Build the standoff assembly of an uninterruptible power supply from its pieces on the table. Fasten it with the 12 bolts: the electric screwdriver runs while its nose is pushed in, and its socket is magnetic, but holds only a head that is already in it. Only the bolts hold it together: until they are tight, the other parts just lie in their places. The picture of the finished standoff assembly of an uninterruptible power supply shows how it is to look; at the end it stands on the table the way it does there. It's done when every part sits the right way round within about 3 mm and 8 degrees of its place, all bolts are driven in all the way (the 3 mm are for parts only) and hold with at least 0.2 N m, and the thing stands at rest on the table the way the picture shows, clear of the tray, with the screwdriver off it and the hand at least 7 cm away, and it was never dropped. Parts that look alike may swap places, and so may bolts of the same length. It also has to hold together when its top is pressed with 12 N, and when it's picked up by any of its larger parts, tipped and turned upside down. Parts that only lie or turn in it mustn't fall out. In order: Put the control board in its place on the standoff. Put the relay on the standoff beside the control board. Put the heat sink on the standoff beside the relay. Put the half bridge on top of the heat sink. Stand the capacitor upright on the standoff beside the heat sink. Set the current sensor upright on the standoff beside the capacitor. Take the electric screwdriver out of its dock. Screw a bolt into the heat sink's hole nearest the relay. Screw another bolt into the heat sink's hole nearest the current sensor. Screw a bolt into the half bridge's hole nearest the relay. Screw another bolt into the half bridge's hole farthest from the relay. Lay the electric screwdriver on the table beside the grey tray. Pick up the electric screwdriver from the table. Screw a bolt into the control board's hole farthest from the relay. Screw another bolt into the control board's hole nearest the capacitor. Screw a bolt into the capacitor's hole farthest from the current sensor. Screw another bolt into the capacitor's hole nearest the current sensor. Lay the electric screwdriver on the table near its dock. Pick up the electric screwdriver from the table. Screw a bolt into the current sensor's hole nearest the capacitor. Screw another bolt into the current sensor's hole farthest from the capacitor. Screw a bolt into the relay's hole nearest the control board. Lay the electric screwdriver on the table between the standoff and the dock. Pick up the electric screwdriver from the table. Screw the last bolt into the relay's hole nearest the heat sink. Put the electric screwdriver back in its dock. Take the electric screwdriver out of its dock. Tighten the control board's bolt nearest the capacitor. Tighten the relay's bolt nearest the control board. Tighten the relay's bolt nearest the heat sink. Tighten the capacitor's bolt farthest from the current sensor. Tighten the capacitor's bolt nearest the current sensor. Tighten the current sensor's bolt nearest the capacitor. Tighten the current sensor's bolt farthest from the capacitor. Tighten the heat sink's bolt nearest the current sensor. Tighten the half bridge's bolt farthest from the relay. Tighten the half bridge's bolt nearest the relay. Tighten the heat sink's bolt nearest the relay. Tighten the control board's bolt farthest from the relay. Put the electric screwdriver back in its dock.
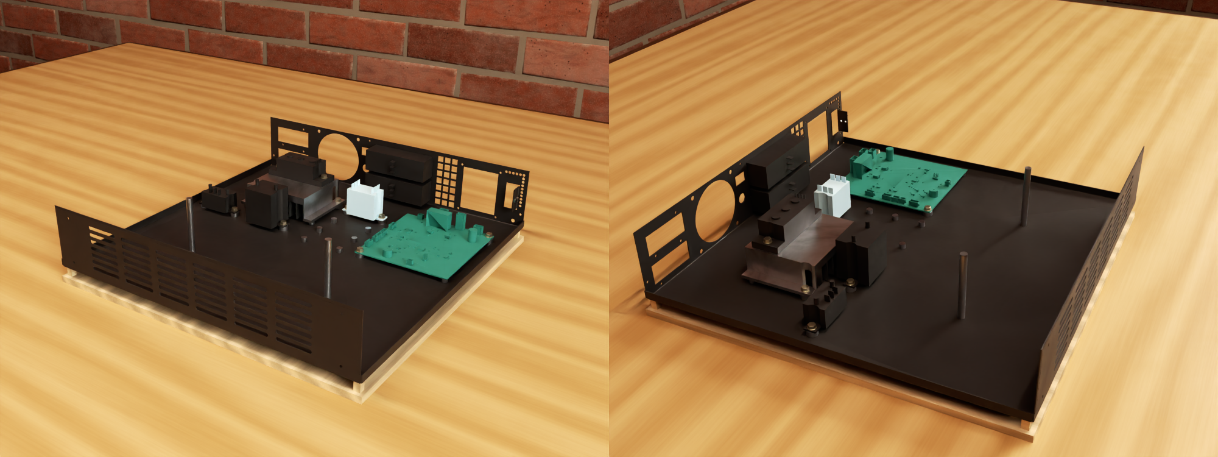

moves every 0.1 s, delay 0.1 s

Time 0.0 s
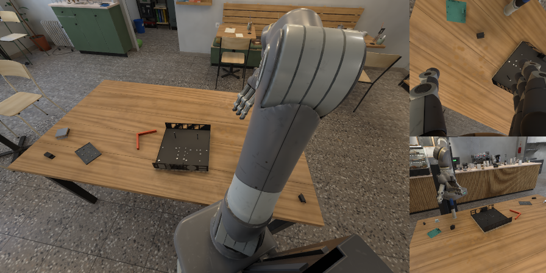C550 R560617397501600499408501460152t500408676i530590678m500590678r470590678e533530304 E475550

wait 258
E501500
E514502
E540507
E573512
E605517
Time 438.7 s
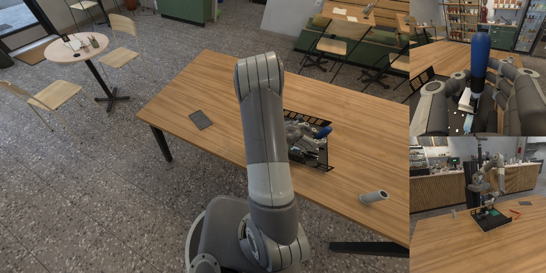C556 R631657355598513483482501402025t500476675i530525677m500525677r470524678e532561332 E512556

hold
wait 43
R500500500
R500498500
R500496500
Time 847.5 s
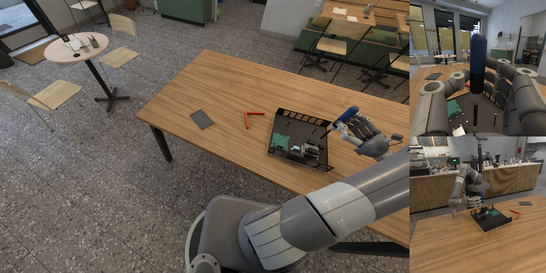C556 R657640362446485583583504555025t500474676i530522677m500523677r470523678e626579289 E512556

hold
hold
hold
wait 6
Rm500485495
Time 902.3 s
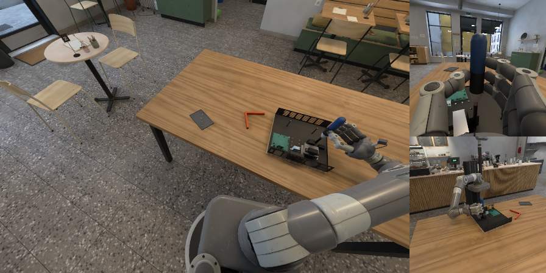C556 R658657363427482566566503575025t500474676i530522677m500523677r470523678e637609283 E512556

hold
hold
hold
hold
hold
R500501500
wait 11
R499500499
R499498499
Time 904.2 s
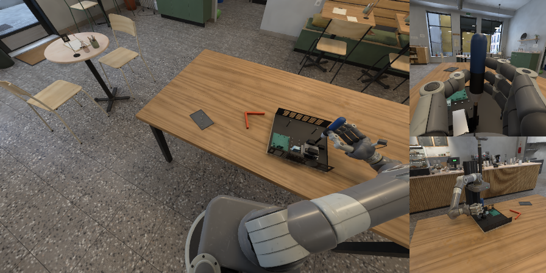C556 R658657363427481566566503575025t500474676i530522677m500523677r470523678e637610284 E512556

hold
hold
R500499500
R500500500
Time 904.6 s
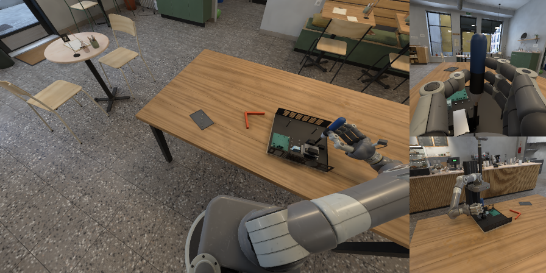C556 R657657363427482566566503575025t500474676i530522677m500523677r470523678e637609283 E512556

hold
R500500500
hold
R500500500
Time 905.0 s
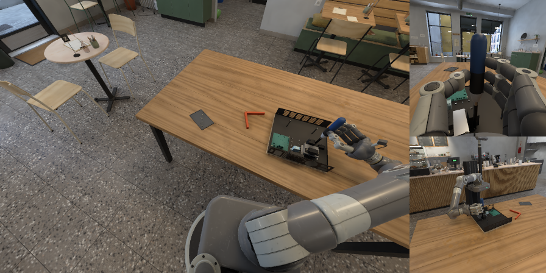C556 R658657363427481566566503575025t500474676i530522677m500523677r470523678e637609283 E512556

hold
hold
hold
hold
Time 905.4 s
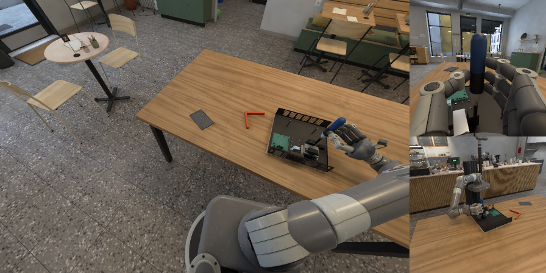C556 R658657363427481566566503575025t500474676i530522677m500523677r470523678e637609283 E512556

hold
hold
hold
hold
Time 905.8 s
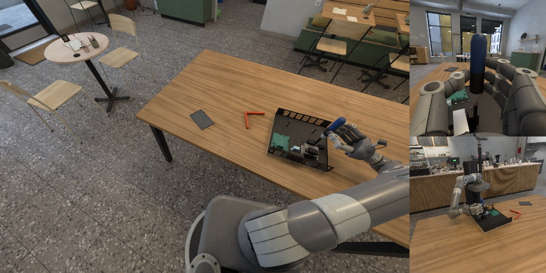C556 R658657363427481566566503575025t500474676i530522677m500523677r470523678e637609283 E512556

hold
hold
hold
hold
hold
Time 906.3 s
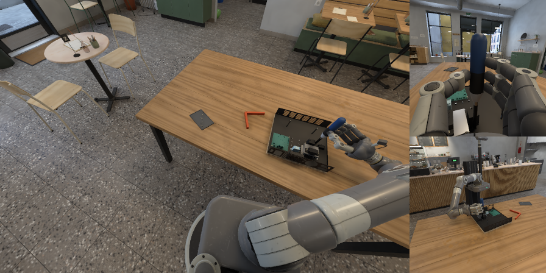C556 R658657363427481566566503575025t500474676i530522677m500523677r470523678e637609283 E512556

R500501500
hold
R500502500
R501503499
R500503499
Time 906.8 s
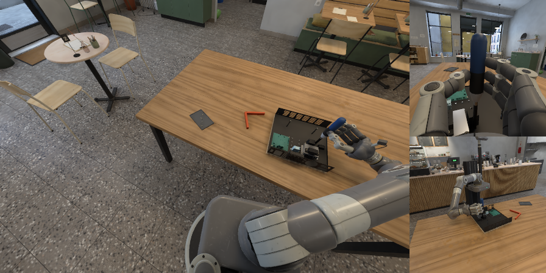C556 R658658363427481566566503575025t500474676i530522677m500523677r470523678e637610283 E512556

R500503500
R500503500
hold
R499503500
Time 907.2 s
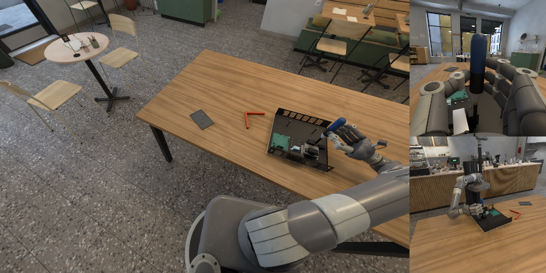C556 R658658363427481566566503575025t500474676i530522677m500523677r470523678e638610283 E512556

R499504500
hold
hold
hold
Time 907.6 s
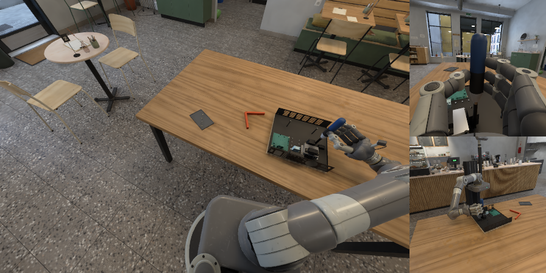C556 R658658363427481566566503575025t500474676i530522677m500523677r470523678e638611283 E512556

hold
R499504499
hold
R500503500
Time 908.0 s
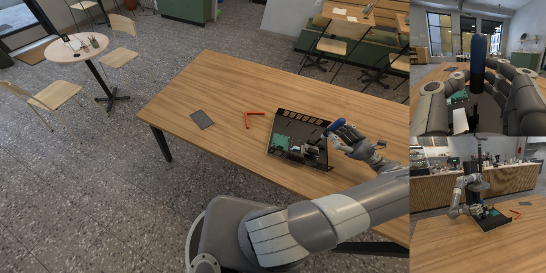C556 R658658363427481566566503575025t500474676i530522677m500523677r470523678e638611283 E512556

Rr500486495
hold
hold
R499502500
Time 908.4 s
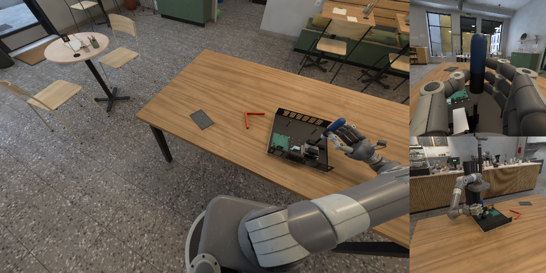C556 R658659363427481565566503575025t500474676i530522677m500523677r470523678e638611283 E512556

R499500500
R499499500
R499500500
hold
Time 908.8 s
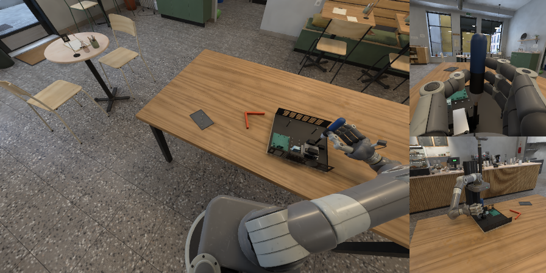C556 R658658363427481566566503575025t500474676i530522677m500523677r470523678e638610283 E512556

hold
hold
hold
hold
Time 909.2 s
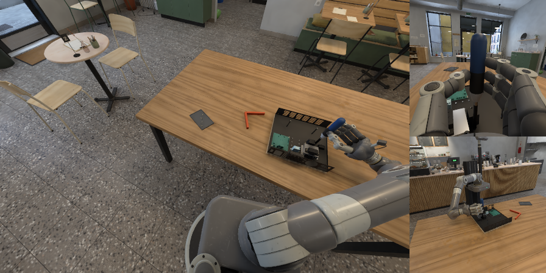C556 R658658363427481566566503575025t500474676i530522677m500523677r470523678e637610283 E512556

hold
hold
hold
hold
hold
